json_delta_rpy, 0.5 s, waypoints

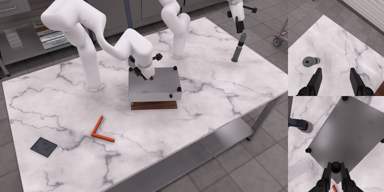R 370 -131 253, -33 21 -92, 94 21 -29, 21. L 332 570 293, 53 8 -84, 50 -83 24, 64. Camera 1109 -553 1049, -58 33 -75, 49 87 0

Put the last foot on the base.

{"right": {"position": {"x": -12.7, "y": -62.6, "z": -33.7}, "rotation": {"roll": -10.5, "pitch": -15.3, "yaw": 10.7}, "grip": 0.00}, "left": {"position": {"x": -7.0, "y": 63.1, "z": -22.2}, "rotation": {"roll": 5.1, "pitch": 12.8, "yaw": 14.8}}}
